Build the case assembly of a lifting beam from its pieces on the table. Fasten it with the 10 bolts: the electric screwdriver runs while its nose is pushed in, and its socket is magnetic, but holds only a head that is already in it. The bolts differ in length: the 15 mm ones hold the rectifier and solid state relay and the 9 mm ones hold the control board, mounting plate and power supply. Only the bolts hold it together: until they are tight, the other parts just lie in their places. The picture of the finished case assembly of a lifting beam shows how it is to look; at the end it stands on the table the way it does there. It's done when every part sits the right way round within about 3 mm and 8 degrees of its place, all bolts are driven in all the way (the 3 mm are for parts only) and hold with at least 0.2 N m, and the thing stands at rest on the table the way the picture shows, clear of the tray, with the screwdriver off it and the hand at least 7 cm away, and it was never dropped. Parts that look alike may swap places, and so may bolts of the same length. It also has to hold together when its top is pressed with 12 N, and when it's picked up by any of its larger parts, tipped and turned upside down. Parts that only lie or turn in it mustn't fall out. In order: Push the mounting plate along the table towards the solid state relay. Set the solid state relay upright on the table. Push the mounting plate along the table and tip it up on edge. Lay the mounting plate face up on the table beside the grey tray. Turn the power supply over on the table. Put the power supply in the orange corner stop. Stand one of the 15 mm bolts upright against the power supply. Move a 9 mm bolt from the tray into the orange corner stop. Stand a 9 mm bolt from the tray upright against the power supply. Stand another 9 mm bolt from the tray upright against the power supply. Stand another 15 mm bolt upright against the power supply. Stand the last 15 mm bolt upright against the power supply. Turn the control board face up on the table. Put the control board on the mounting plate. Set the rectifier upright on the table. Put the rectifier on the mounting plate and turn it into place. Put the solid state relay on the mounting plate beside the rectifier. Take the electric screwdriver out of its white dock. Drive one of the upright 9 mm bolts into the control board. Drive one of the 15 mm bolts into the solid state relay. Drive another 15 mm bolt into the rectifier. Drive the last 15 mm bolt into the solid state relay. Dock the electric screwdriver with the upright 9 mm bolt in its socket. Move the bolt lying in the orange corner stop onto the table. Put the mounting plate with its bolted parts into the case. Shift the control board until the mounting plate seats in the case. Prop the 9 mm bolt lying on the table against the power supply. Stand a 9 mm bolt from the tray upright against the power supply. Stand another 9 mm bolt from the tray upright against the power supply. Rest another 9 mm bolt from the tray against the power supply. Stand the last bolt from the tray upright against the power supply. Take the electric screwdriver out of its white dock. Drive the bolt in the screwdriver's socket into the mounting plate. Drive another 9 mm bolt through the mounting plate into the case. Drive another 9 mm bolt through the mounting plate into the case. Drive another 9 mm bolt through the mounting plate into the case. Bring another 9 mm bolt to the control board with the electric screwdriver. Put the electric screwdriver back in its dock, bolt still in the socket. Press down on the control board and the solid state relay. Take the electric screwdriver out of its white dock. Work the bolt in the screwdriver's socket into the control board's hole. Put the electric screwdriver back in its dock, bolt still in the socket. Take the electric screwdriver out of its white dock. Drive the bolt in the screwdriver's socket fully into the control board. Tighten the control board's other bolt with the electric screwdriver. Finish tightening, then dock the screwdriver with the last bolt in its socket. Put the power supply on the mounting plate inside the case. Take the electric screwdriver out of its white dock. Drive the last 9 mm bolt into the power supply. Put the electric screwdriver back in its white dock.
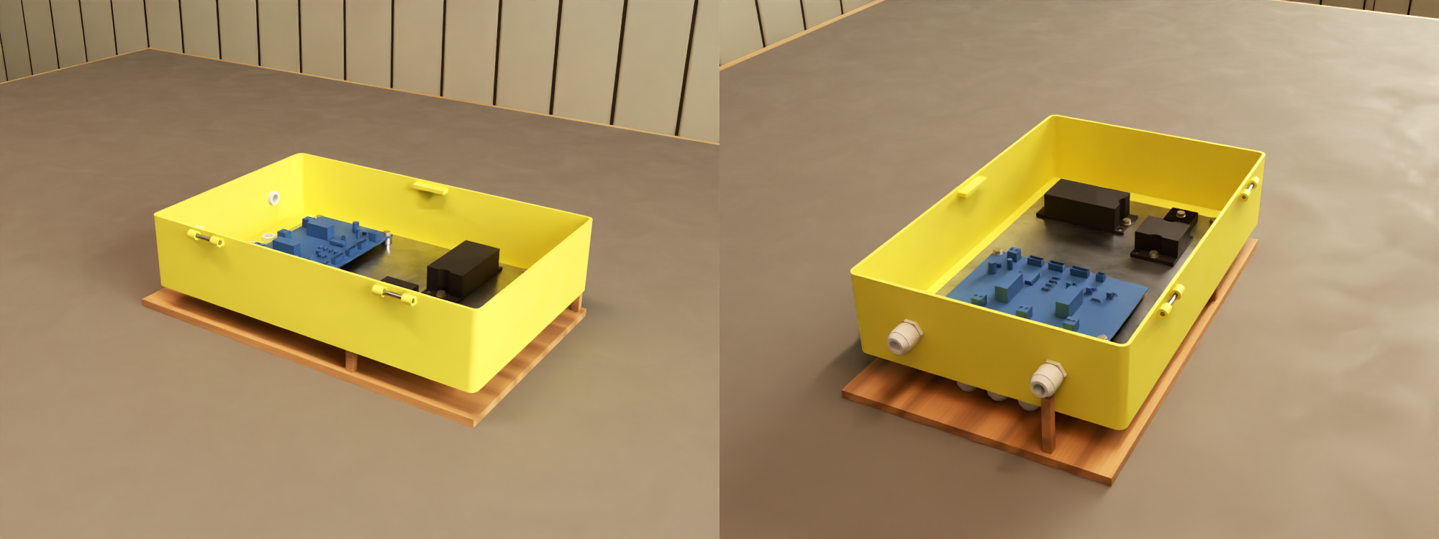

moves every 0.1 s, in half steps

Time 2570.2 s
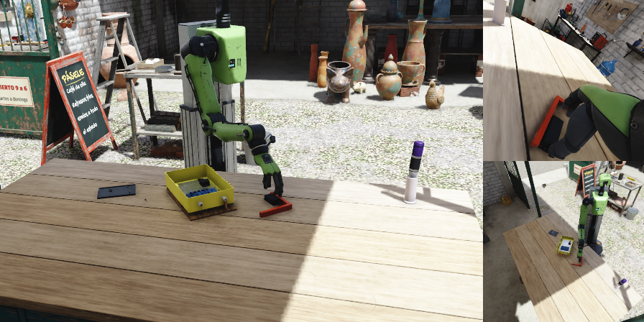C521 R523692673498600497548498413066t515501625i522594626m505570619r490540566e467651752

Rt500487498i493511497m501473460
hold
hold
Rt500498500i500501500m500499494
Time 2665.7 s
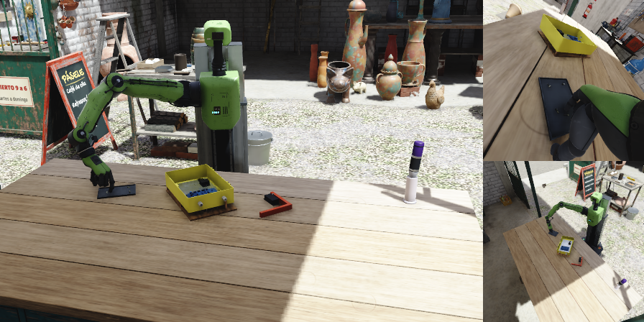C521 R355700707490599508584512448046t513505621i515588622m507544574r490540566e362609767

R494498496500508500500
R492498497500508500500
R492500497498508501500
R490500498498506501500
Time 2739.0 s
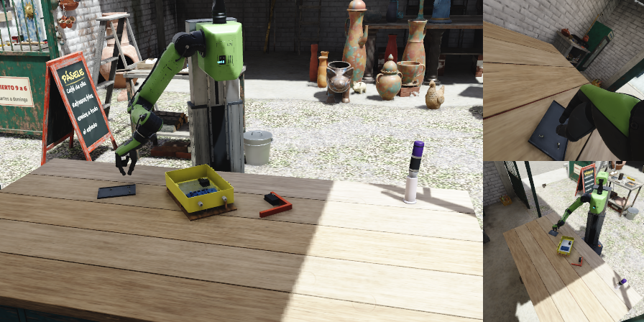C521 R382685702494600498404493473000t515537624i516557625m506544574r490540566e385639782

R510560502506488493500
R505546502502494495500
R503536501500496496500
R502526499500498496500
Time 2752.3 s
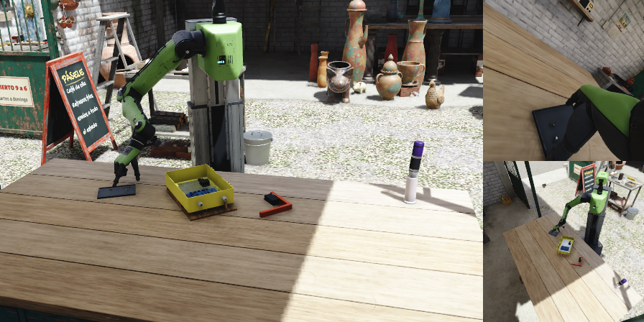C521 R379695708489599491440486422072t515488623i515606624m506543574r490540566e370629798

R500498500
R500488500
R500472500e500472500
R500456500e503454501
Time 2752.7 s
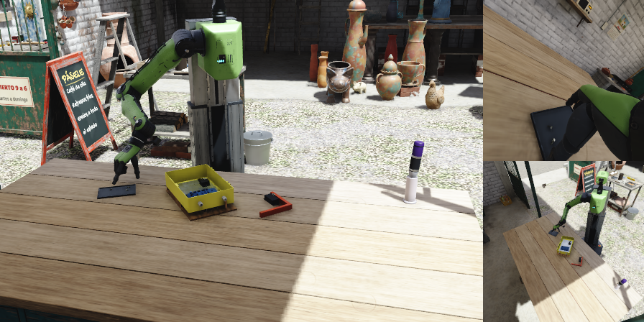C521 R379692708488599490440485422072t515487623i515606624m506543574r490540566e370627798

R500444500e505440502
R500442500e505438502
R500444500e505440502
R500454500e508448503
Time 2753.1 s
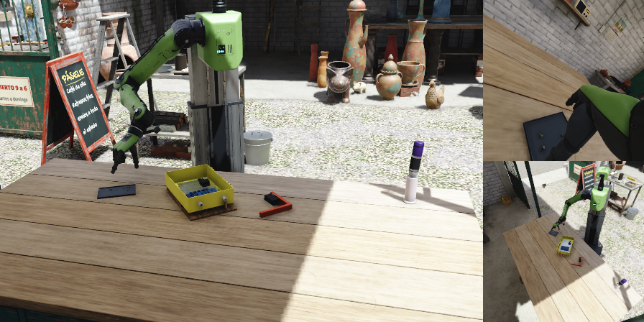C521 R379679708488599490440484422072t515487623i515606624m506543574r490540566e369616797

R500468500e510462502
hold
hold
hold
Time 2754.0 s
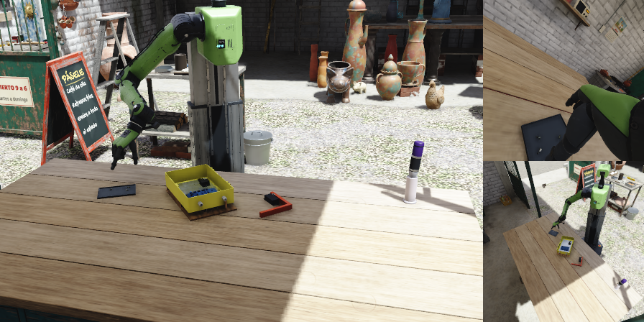C521 R379676708488599490440485422065t515494624i515603625m506543574r490540566e370611798

R500470500497500504500t500516497
R500466500497500504500t500512491i500488496
R500470500497500504500t500513483i499490491
R500482500t500510486i500488484
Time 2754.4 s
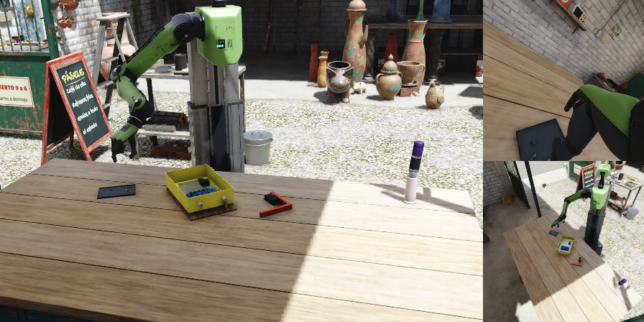C521 R379670707485598488440482422036t516513612i515585619m506543574r490540566e367607797

Rt501512491i501489486
Rt501510497i502490491
Rt501512499i501490497
Ri501489500
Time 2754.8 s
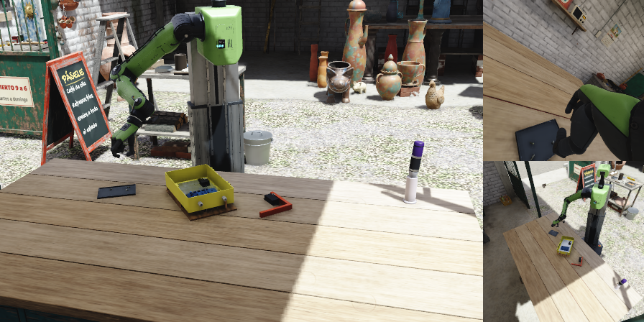C521 R379670708485598488440481422016t517526606i517571608m506543574r490540566e366606797

R502500499i501488500 B500500503
R512498492499498498500t501503500i501495500 B500500515
R529498477501494497500t501504500i501495500 B500500533
R553496462503488496500t500498500i500497499 B500500551
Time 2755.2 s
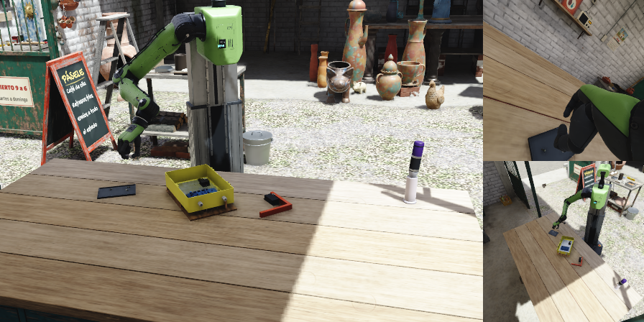C521 R390669700488598487447482417006t518532607i518562608m506543574r490540566e370609792

R564496458504484498500t500502497i502490496m500500498r500500498 B500500561
R555496467502486499500t501511493i503484491m500500497r500500497 B500500562
R529496486t502519490i504481488m500500497r500500497 B500500554
R494498505499500498500t500497503i499507504m500500502r500500502 B500500539
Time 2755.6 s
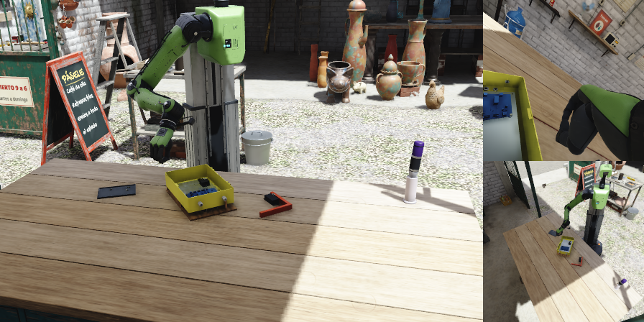C521 R424669684491599486468484407000t518538602i520550602m506543571r490540563e387618774

R460500519498508501500t499496505i497510506 B500500519
R435504526498514501500t499496504i498510505
R432504525498514501500
R452502520498510501500
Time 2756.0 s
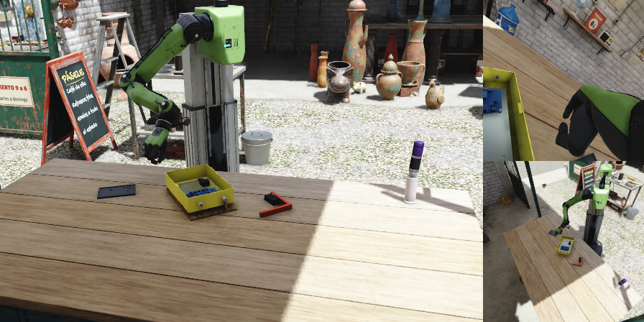C521 R414669688489598485462482409003t517534606i518560608m506543574r490540566e381609772

R476500511
R491500504500502500500
hold
hold
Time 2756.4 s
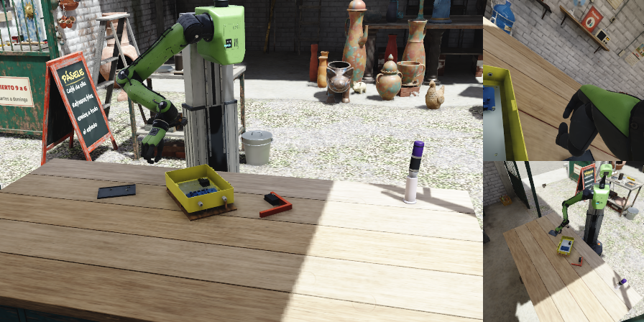C521 R412670689489598484461481410003t517534606i518560608m506543574r490540566e378606772

hold
hold
hold
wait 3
R493500503499502498500
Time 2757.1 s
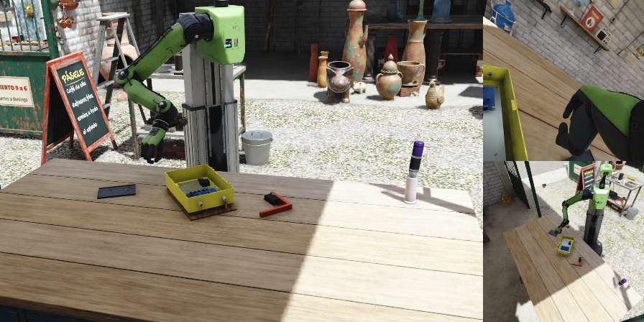C521 R412670689489598484461481410003t517534606i518560608m506543574r490540566e378606772

R482502509496502497500
R467506515495504494500
R455510521496506491500
R450514526497506488500
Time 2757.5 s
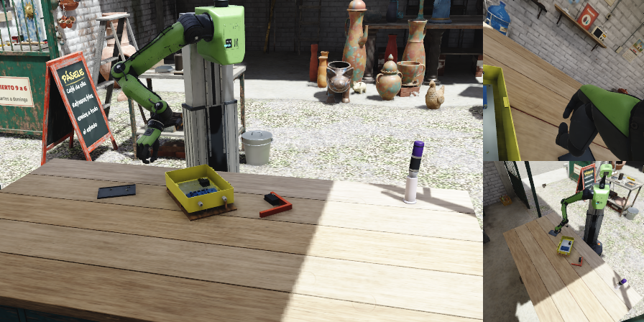C521 R406671692493598482457481412003t517534606i518560608m506543574r490540566e373598772

R449516528500506487500
R447522532502506486500
R442528536507508486500
R439536540510510484500
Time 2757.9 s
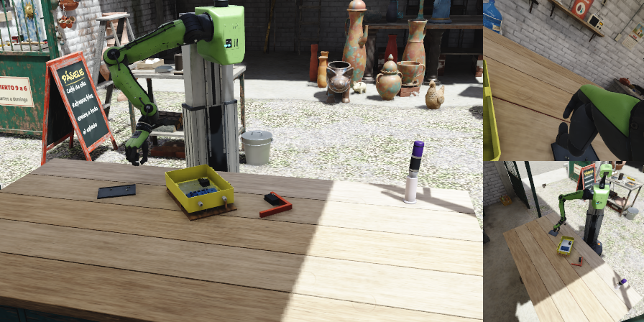C521 R395675698502599484452487413003t517534606i518560608m506543574r490540566e368582768

R434546547511512486500
R435554546510512489500
R446558541506510490500
R461556530503506492500
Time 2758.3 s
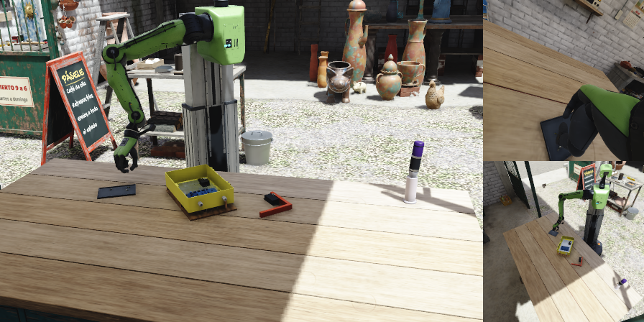C521 R383686706510599490444498417003t517534606i518560608m506543574r490540566e366582772

R474552519
R487544510
R495534504500500500500
R499524503
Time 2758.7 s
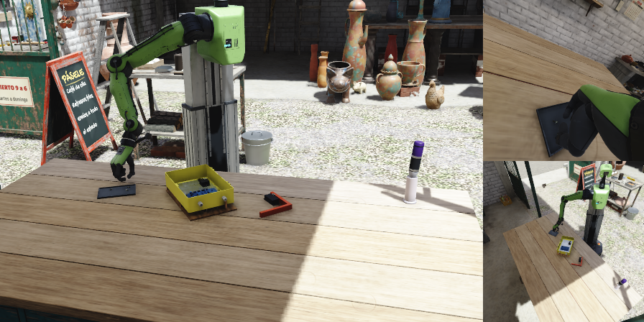C521 R379695709512599491443499418003t517534606i518560608m506543574r490540566e368593781

R501518502
R500512500
R500506500
hold
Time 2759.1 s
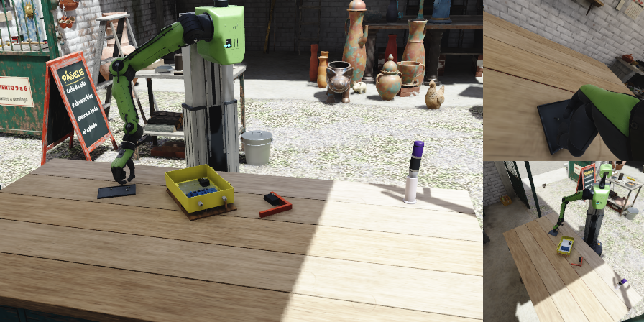C521 R379698709512599491443499418003t517534606i518560608m506543574r490540566e370597783

R500500500499500498500
hold
hold
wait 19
R500502500
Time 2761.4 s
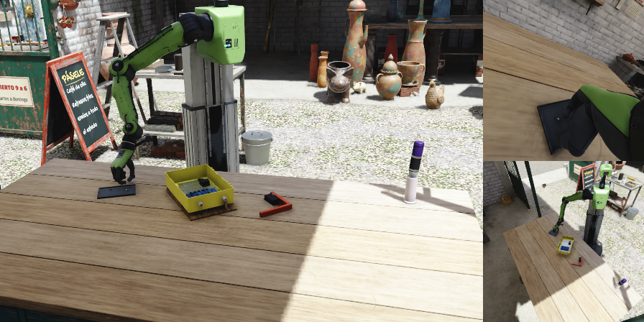C521 R379698709513599491443500418003t517534606i518560608m506543574r490540566e370597783

R500516496
R501534488498500501500
R501532484
R503518483498500501500
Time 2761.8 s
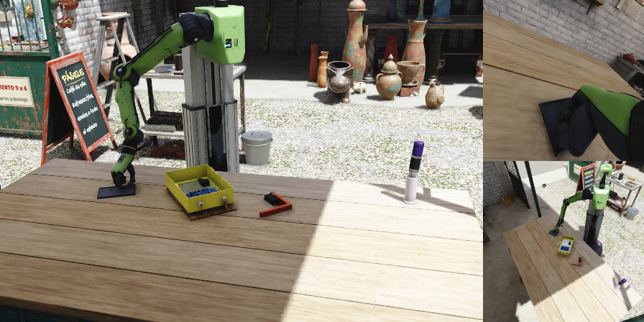C521 R379703708513599490443499418003t517534606i518560608m506543574r490540566e374604784

R500508482499502503500
R499508485498502501500
R500508491
R500508496
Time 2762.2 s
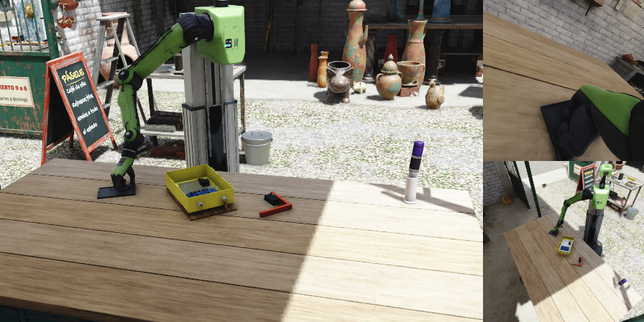C521 R379705705512599488443497418003t517534606i518560608m506543574r490540566e376608784

R501506497
R499508498
R499508498t501499501
Rt501498502
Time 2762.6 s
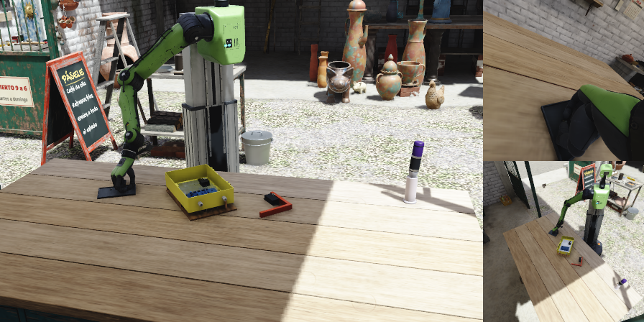C521 R379705705512599488443497418002t517535605i518560607m506543574r490540566e377608784

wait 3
Rt501501502i500497501
Rt500500501i500499500r500500499
Rt500503500i500497499m500500497r500500497
Rt501505498i501495497
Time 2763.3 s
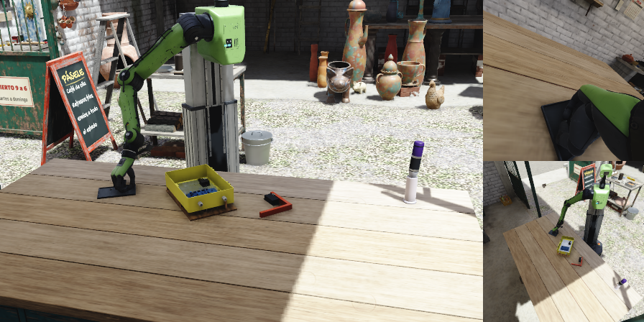C521 R380705705512599488443497418000t517536605i518559607m506543574r490540565e377608784

Rm500500497r500500497
Rm500500497r500500497
Rt500502500i500499500m500500497r500500497
Ri500499501m500500497r500500497
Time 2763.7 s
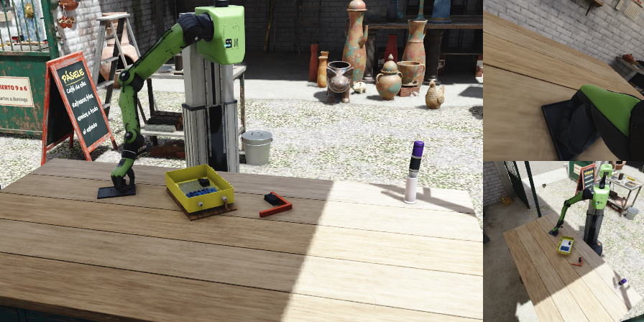C521 R379706704512599488443497418000t518540603i519554605m506543570r490540562e377609784

Rt500502501m500500497r500501497
Ri500498500m500500497
R500504500t500503500i500497500m500500497r500501498
Rm500500497r500501498
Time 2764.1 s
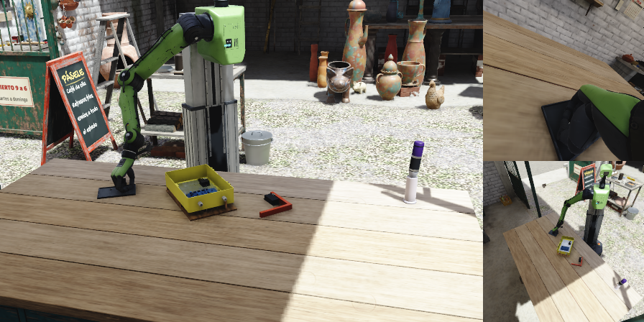C521 R380706704512599488443497418000t518541604i519554606m506544566r490541558e377609784

Rm500501498
Rt501504499m500501498r500501499
Ri501497499m500501499r500501499
hold
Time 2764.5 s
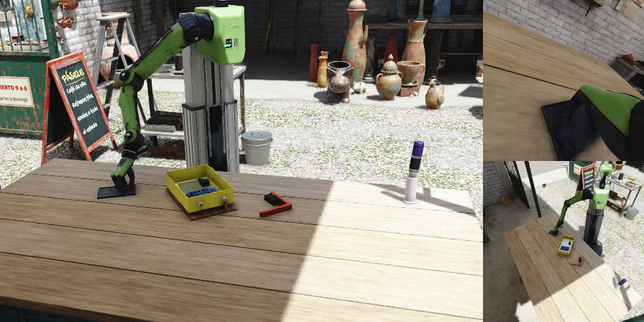C521 R380705704512599488443497418000t518541604i519554606m506545563r490543556e377609784

R500504500t500504499
hold
hold
Ri500496498
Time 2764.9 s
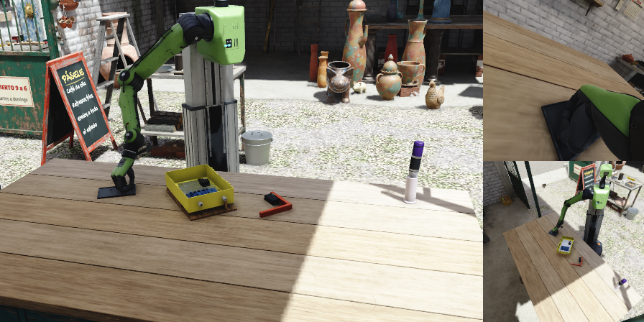C521 R380705705512599488443497418000t518541604i520554606m506545563r490543556e377609784

hold
R500502500
R497502499
hold
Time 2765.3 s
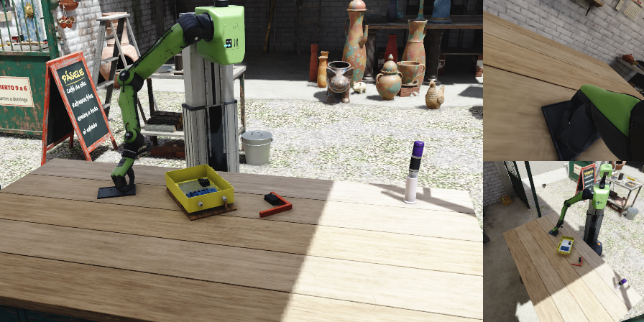C521 R380705704512599488443497418000t518541605i519554606m506545563r490543556e377608784

hold
R500500500
hold
hold
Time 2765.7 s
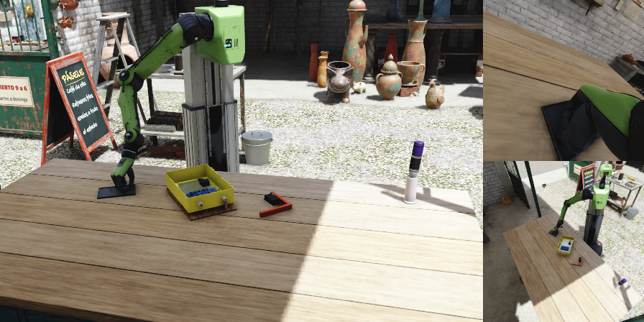C521 R380705704512599488443497418000t517541605i519554606m506545563r490543556e377608784

Rt501504498
R500498500
hold
R500496500
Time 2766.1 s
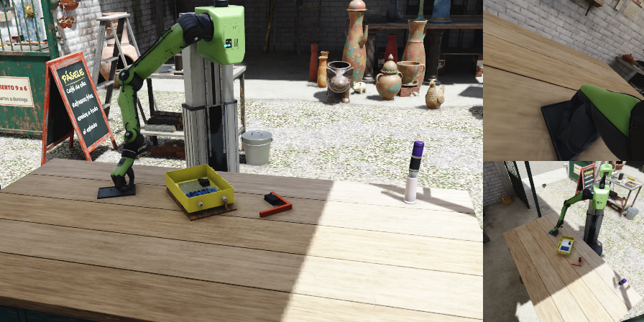C521 R379705704512599488443497418000t518541605i519554606m506545563r490543556e377608784

R500494500
R500492500
hold
hold
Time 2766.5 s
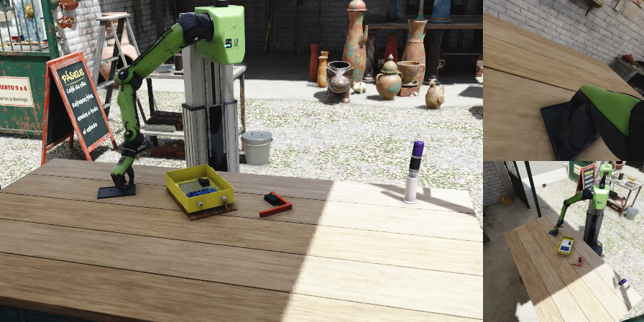C521 R379704704512599488443497418000t518541605i519554606m506545563r490543556e376607783

R500500500
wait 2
Ri501497499
R500496500t501503499
R500492500
R500490500t501502499i500498499
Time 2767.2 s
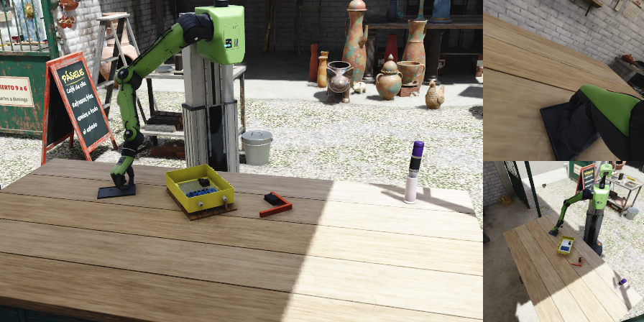C521 R379703704512599488443497418000t518541605i520554607m506545563r490543556e375606783

Rm500500501r500500501
R502496499
Rm500500502
Rr500499501
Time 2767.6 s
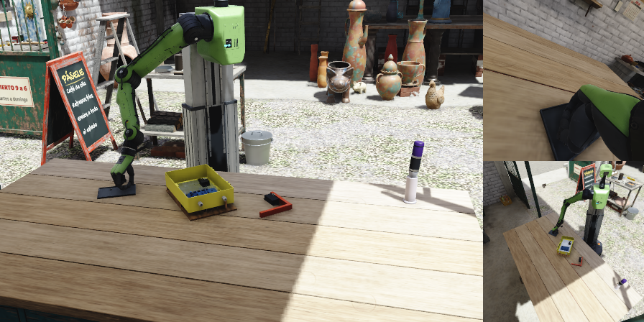C521 R380702704512599488443497418000t518541605i519554607m506545564r490543557e375605783

Rt500502499
hold
Rm500500501r500500501
hold
